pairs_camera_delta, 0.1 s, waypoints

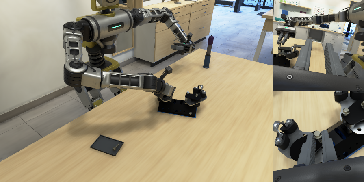R 164 -4 1026, 54 13 83, 76 36 -54, 13. L 237 -267 1293, -62 15 -77, -77 -29 56, 24. Base. Camera 638, 0 -86 -51

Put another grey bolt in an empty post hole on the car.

R: position x=+0 y=-1 z=+0 grip=-13 | L: position x=+0 y=+0 z=+0 rotation rx=+0.3 ry=+0.1 rz=-0.2 | base forward=+1 left=+0 turn_left=+0.0
